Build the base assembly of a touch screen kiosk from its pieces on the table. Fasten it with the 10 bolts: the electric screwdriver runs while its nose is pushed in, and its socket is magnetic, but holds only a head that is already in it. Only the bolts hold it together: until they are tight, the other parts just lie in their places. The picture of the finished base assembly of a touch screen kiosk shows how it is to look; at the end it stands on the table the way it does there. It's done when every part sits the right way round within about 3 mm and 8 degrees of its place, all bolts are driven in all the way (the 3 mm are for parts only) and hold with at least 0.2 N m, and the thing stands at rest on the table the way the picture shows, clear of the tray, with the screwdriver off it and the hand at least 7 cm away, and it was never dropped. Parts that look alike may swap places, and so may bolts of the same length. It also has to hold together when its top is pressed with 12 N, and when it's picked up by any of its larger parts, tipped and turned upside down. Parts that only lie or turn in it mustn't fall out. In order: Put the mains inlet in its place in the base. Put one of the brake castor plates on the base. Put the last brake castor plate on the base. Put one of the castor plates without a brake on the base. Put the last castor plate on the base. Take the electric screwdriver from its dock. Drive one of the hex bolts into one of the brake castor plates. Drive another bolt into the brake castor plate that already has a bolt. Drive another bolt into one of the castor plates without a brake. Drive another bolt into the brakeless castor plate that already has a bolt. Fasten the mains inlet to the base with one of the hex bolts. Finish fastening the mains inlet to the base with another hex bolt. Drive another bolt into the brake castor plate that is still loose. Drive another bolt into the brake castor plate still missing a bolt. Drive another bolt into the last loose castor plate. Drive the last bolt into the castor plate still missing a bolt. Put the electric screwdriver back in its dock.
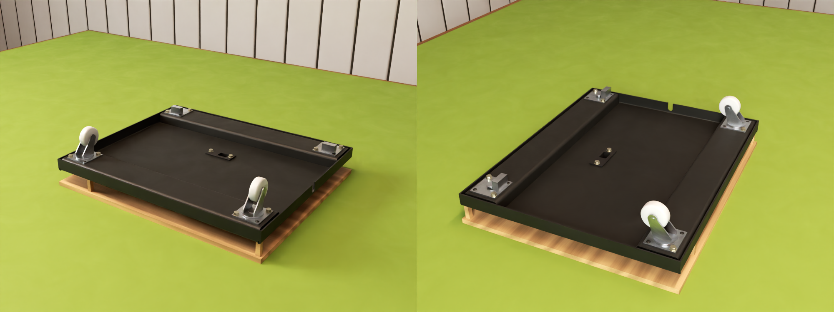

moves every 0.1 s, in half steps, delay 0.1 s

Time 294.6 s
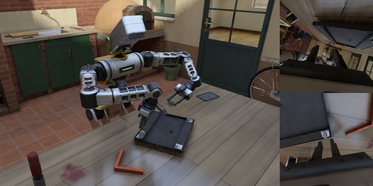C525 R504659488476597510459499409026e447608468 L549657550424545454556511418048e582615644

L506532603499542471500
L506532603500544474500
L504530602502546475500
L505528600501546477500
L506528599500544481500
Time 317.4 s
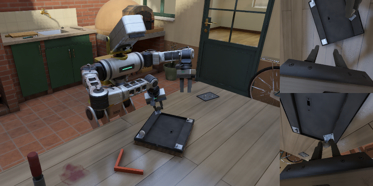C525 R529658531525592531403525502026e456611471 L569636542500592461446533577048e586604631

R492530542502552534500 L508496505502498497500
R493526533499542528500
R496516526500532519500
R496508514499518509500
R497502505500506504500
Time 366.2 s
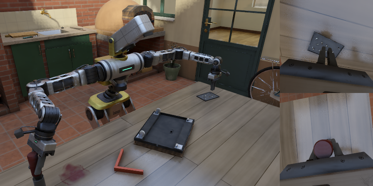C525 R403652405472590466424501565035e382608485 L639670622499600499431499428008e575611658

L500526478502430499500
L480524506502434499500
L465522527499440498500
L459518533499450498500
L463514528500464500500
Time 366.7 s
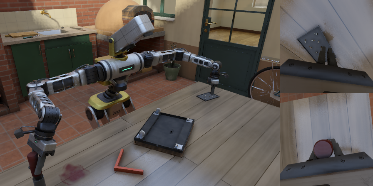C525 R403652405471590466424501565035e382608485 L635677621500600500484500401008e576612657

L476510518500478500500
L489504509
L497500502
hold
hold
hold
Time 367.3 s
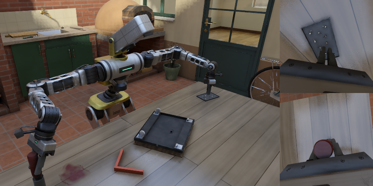C525 R403652405472590466424501565035e382608485 L631678624500600500497500400008e571610663

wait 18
L501508502
L501516502499502503500
L503522501
L504524502500502500500
L501518502
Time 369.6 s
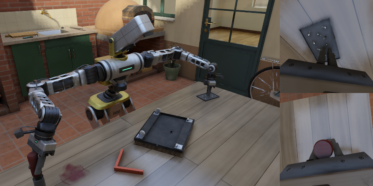C525 R403652405472590466424501565035e382608485 L632682624499600500496499400008e572611662

L498508501
L500502500
hold
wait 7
L500502500
L500504500
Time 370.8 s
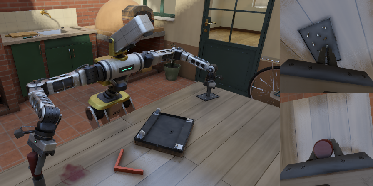C525 R403652405472590466424501565035e382608485 L632684625500600500496500400008e572611662

L500506500
L500506500
L498504501
L498504501
L500504500
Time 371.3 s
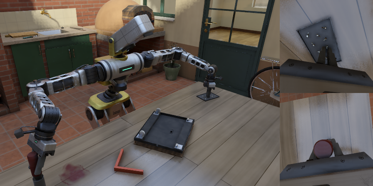C525 R403652405472590466424501565035e382608485 L632685625499600500496500400008e573611662

L500504500
L500506500
L500508500
L500500500
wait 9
L502500499500500500503
L502500499500502500503
L500502500500502500496
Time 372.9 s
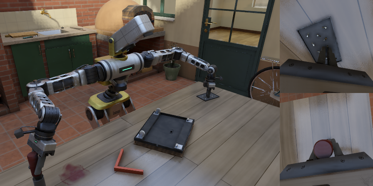C525 R403652405472590466424501565035e382608485 L631685625500600500496500400008e573611662

L502500499
L504500500
L506500498
L504500500
L504500500
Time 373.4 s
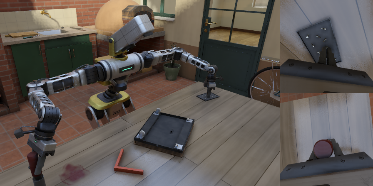C525 R403652405472590466424501565035e382608485 L632685625499600500495500400005e573612661

L504500500
L504500500
L504502500500500500495
L503502501
hold
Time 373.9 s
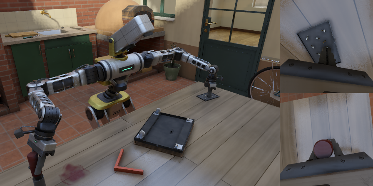C525 R403652405472590466424501565035e382608485 L633685624500600500495500400002e574612660

hold
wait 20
L500500500
R500490500 L500490500
R500476500 L501478497
R501454502 L496470472492514503500
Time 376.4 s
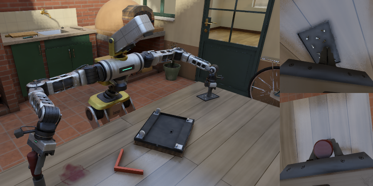C525 R403651405471590467424500565035e382608485 L633684624499600500495500400002e574612660

R501440502 L491470437484536508500
R503430501 L484474408478552510500
R502426499 L476482399474560512500
R506426501500498500500 L467486397469566511500
R512430504502496499500 L459484398464568507500
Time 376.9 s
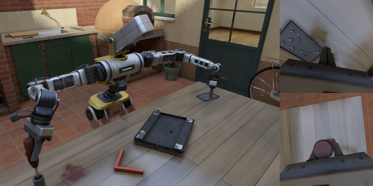C525 R403634405472590467424501565035e384606484 L629677604488598484456481412002e577613655

R540454515506490498500 L451484401462566503500
R574484531511480495500 L446486404458566501500
R594500539515474493500 L441486412456564498500
R596502546516472492500 L437482420454562494500
R596502546513470491500 L430480428450560492500
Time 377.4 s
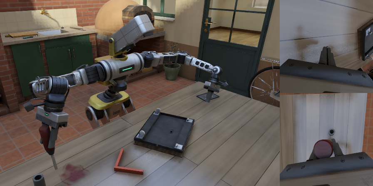C525 R417627410479593470416499555035e389603481 L617673581472589463419458459002e579616650

R594504547513470491500e515488490 L426480436448558489500
R593504549512470490500 L419480445445556485500
R595504551512470490500 L411480450443552482500
R596504553512470490500 L403482460442548480500
R597502554511470488500 L401482468443546477500
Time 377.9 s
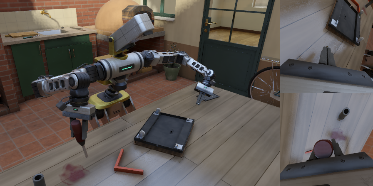C525 R445629425495598479404501527035e393601478 L593667562456568441410470533002e578616653

R593502557510470486500 L407484474449538480500
R589502557510468486500e522490490 L416486476459528484500
R588500560509468487500 L441492478475516490500
R589498562506468487500 L468496483490508495500
R591502560506468484500 L487498487497502499500
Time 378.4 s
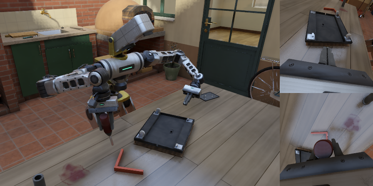C525 R470629440511599489401511498035e400599474 L572664555448552432421500561002e575616658

R590502559506470484500
R587500561505470485500e534494490
R584500568504468483500 Le500498500
R581498571503470482500
R579498571501470483500
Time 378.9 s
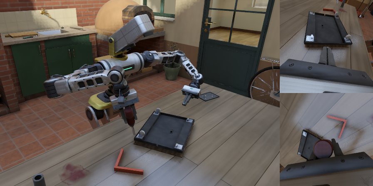C525 R494630458527596499408526470035e410598471 L571663554448551432421500561002e575617657

R579500571501470483500
R580496572500470481500
R576496575499470479500
R574498574499470479500
R572498575499472479500
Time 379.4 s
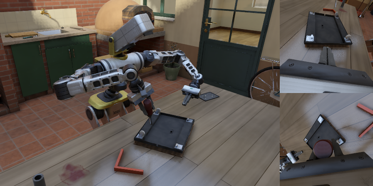C525 R515630477542590508426540447035e421598468 L571664554448551432421500561002e575616657

R571500578497472481500
R569500582496472479500e551502498
R567500583495472477500
R567500583495474477500
R566500584495476477500
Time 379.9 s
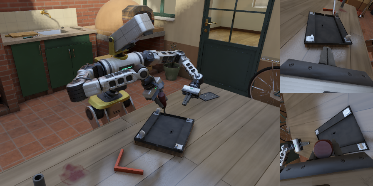C525 R532631497554582517448549430035e435600467 L571664554448551432421500561002e575616657

R564496585492476477500e560504509
R561494587492476477500
R557494585492476477500
R552492581492478477500
R544496572493482478500
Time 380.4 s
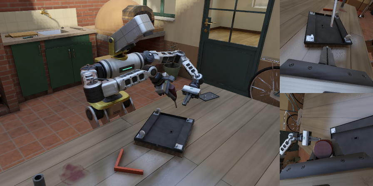C525 R550630523566570527480552417035e452602470 L571664554448551432421500561002e575617657

R537498562494486483500e544500517
R530498547494490487500
R523498533495492489500
R512498519
R504498507501498497500
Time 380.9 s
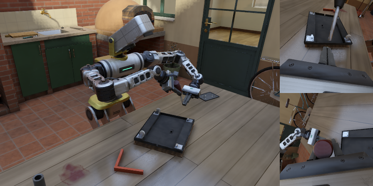C525 R559630537571562532496549413035e463603474 L571664554448551432421500561002e575617657

hold
hold
hold
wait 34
L496496500
L492490498
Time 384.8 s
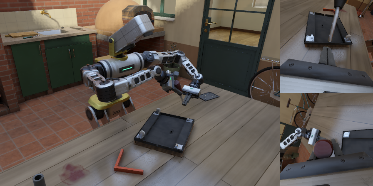C525 R559630537572562532496549413035e464603475 L571664554447551432421500561002e575617657

L492488495
L494488494
L496490493
L495490496
L496492498
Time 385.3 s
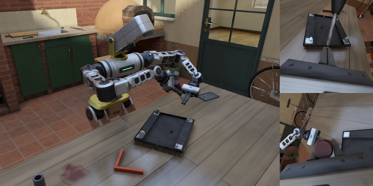C525 R559630537572562532496549413035e464603475 L569661553447551432421500561002e575616657

L498494497
L497498495
L497500495
L495502496
L495502496500500500500
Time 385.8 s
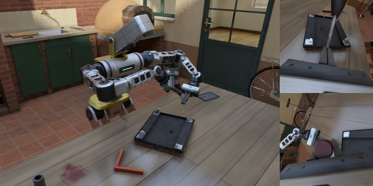C525 R559630537571562532496549413035e464603474 L568660552448552432421500561002e576616657

L496500498510500494500
L497498499522500486500
L498496501526500481500
L501494502526500481500
L501494502517500486500
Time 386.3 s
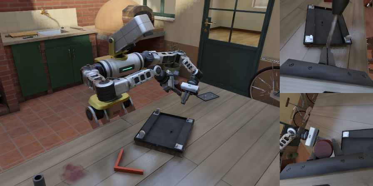C525 R559630536571563532496548413035e464603475 L568660553455567441421499561002e577616655

hold
hold
hold
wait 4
R501502502505512504500
R501502502515536516500 L497496499
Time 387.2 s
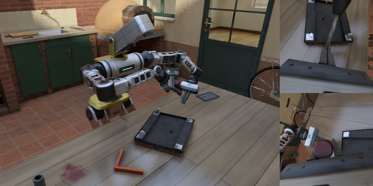C525 R559630536571563531495549413035e464603474 L569660553458572445420499561002e578616654

R500504500524558530500
R502504499530574540500 L499494498
R501506497534582542500 L499496498
R498506497534584542500
R496506498531578542500
